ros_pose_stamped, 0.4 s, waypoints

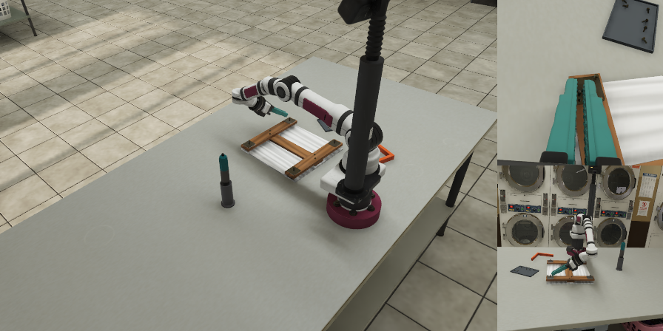R 488 -242 66, -25 -77 -59, -95 30 1, 6. Camera -442 906 975, 55 -55 -62, -73 -68 -5
pose: {position: {x: 0.4880, y: -0.2423, z: 0.0660}, orientation: {x: 0.530, y: -0.717, z: 0.264, w: 0.367}}
gripper: {position: 0.0062}

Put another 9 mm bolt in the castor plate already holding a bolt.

pose: {position: {x: 0.4879, y: -0.2427, z: 0.0632}, orientation: {x: 0.530, y: -0.718, z: 0.263, w: 0.365}}
gripper: {position: 0.0002}
